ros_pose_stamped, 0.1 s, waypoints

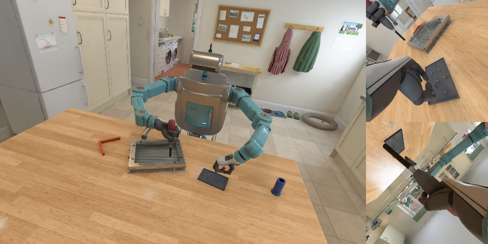R 722 -14 1024, 76 65 0, -65 76 -1, 0, tips 35 62 104, 20 35 71, 5 34 71. L 643 224 819, -1 0 -100, -12 99 0, 2, tips 17 -32 105, 19 -55 105, 6 -44 72. Base. Camera 1406 153 1501, -86 -18 -48, -26 96 10
right_pose: {position: {x: 0.7217, y: -0.0136, z: 1.0237}, orientation: {x: -0.247, y: 0.663, z: 0.242, w: 0.664}}
right_gripper: {position: 0.0000}
right_thumb: {thumb_x: 0.0355, thumb_y: 0.0619, thumb_z: 0.1036}
right_index: {index_x: 0.0196, index_y: 0.0348, index_z: 0.0714}
right_middle: {middle_x: 0.0054, middle_y: 0.0344, middle_z: 0.0710}
left_pose: {position: {x: 0.6426, y: 0.2242, z: 0.8189}, orientation: {x: 0.060, y: -0.998, z: -0.002, w: 0.004}}
left_gripper: {position: 0.0024}
left_thumb: {thumb_x: 0.0174, thumb_y: -0.0317, thumb_z: 0.1049}
left_index: {index_x: 0.0191, index_y: -0.0546, index_z: 0.1051}
left_middle: {middle_x: 0.0062, middle_y: -0.0436, middle_z: 0.0720}
base: {forward: 0.0000, left: 0.0000, turn_left: 0.000}

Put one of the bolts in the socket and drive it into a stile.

right_pose: {position: {x: 0.7205, y: -0.0136, z: 1.0238}, orientation: {x: -0.241, y: 0.665, z: 0.243, w: 0.664}}
right_thumb: {thumb_x: 0.0344, thumb_y: 0.0651, thumb_z: 0.1016}
right_index: {index_x: 0.0207, index_y: 0.0470, index_z: 0.0558}
right_middle: {middle_x: 0.0045, middle_y: 0.0434, middle_z: 0.0560}
left_pose: {position: {x: 0.6483, y: 0.2218, z: 0.8073}, orientation: {x: 0.038, y: -0.999, z: -0.002, w: 0.001}}
left_gripper: {position: 0.0000}
left_thumb: {thumb_x: 0.0181, thumb_y: -0.0368, thumb_z: 0.1023}
left_index: {index_x: 0.0199, index_y: -0.0511, index_z: 0.1028}
left_middle: {middle_x: 0.0062, middle_y: -0.0436, middle_z: 0.0702}
base: {forward: 0.0000, left: 0.0005, turn_left: 0.001}
